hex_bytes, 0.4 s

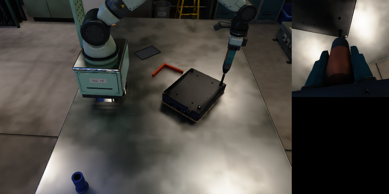R 377 600 849, -1 100 0, 33 0 94, 37. Camera 831, 0 71 71, 100 1 0

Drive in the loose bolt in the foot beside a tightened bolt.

80A7FF844800800800FFF
